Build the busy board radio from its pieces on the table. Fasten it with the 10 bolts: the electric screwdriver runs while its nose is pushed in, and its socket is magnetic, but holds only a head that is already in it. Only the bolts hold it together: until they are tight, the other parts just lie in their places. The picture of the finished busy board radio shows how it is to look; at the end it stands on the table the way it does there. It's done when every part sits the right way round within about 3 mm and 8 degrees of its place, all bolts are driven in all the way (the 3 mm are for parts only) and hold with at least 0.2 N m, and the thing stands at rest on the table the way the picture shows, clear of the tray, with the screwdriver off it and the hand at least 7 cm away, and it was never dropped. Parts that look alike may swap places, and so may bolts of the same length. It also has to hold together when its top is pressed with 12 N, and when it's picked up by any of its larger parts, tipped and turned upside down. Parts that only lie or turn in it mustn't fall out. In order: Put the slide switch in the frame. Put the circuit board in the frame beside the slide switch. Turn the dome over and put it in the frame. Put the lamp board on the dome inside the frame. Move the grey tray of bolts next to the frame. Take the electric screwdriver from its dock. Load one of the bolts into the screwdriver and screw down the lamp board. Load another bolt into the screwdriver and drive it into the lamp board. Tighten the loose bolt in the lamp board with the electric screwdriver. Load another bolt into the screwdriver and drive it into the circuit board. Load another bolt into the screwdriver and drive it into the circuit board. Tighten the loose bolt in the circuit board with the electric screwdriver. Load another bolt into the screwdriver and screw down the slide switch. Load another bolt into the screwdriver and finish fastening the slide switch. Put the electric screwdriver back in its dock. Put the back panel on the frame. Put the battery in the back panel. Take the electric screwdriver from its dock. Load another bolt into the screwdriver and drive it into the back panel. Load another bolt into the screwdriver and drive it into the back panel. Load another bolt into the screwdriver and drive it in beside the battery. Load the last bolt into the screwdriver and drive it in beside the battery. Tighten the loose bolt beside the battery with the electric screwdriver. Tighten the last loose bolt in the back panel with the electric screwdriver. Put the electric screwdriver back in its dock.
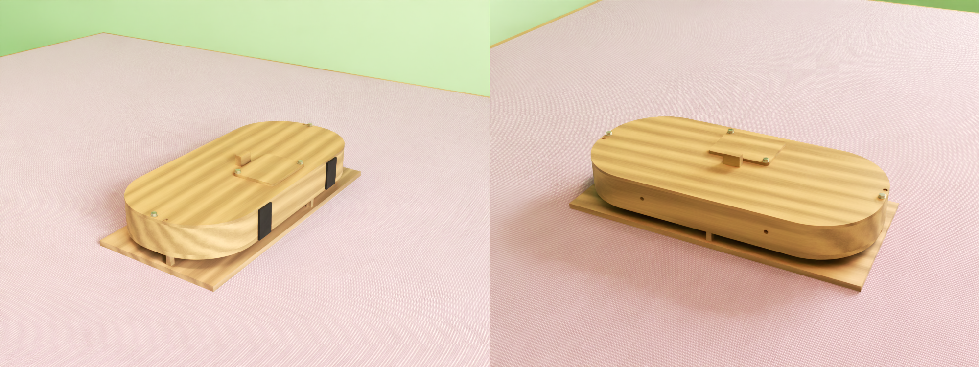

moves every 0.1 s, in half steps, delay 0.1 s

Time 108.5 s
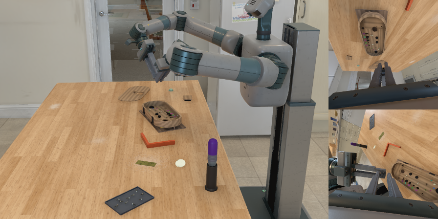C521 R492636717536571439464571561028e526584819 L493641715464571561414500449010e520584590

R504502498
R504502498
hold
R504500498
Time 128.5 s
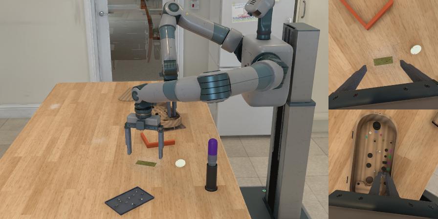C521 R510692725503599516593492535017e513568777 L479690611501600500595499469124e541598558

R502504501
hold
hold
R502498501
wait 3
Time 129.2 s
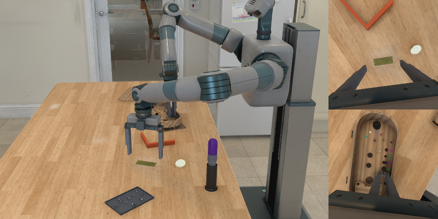C521 R510692724503599516593492535017e513568777 L479690611501600500595499469124e541598558

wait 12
R499500502
hold
R499500502499500502500
R500500500497500505500e498510512
R502500501496500511500e498514520
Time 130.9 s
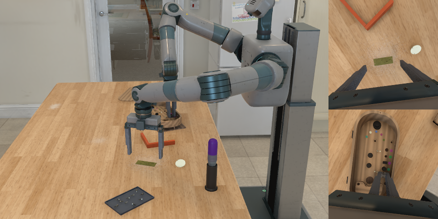C521 R510692724502599516593492535017e513568777 L479690611501600500595499469124e541598558

R502500501495498513500e498518524
R503500499496498511500e498520524
hold
R505500499498500503500e495526518
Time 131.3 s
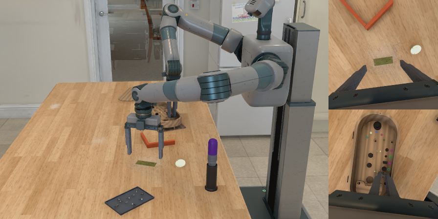C521 R510692724496599513593499535017e513570780 L479690611501600500595499469124e541598558

R504498498e492528518
R505500499496500500500
R504500500490500497500
R504500500487500495500
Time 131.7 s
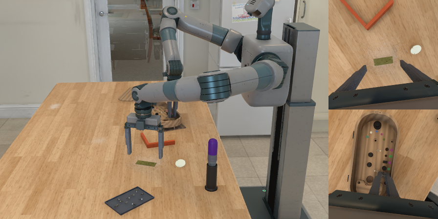C521 R510692724495599512594500535017e512574783 L479690611501600500595499469124e541598558

R504500500485500494500
R503500502485500494500
R502500501483500493500
R502500501487500495500
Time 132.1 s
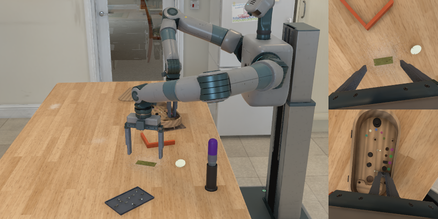C521 R510693724498600504594500535017e513576790 L479690611501600500595499469124e541598558

hold
hold
R503498502
R503500502
hold
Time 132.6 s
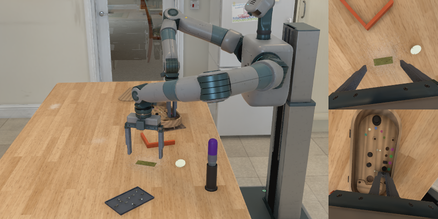C521 R510693724500600500594500535017e515578795 L479690611501600500595499469124e541598558

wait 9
R503500502
R503502502
R503504502
hold
R502498501
hold
hold
hold
hold
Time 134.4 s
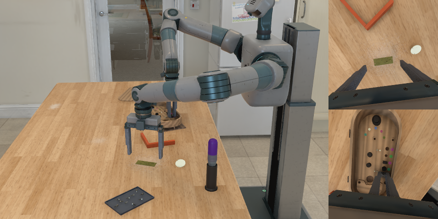C521 R510693724500600500594500535017e515578795 L479690611501600500595499469124e541598558

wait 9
R502500501500500500514
R503500502500500500505
hold
hold
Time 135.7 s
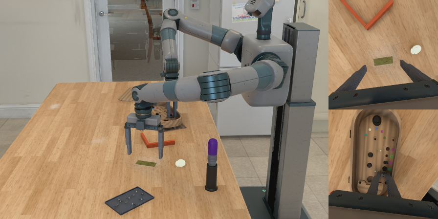C521 R510693724500600500594500535021e514578795 L479690611501600500595499469124e541598558

hold
R502498501
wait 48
R502496501
R502492501
R500484500
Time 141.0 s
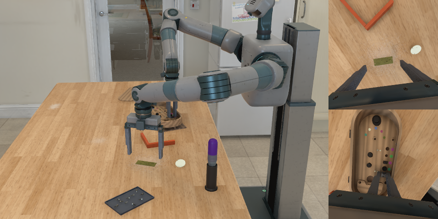C521 R510693724500600500594500535022e515578795 L479690611501600500595499469124e541598558

R500472500500500500505
R501456503
R501444505
R502438520500502500500
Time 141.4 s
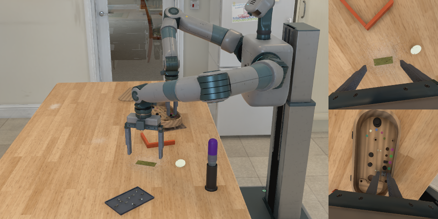C521 R510689724500600500594500535027e516576796 L479690611501600500595499469124e541598558

R502438538500504500505
R502446565498506499500e549472572
R505458593498506499505
R505470616500508500500
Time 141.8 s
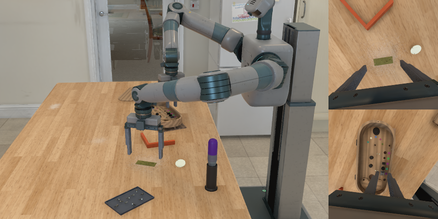C521 R510679729500600500594500534032e521570803 L479690611501600500595499469124e541598558

R506476628500510500505e576528629
R506484635500510500500
R507490637500510500505e592570638
R508494640501510498500
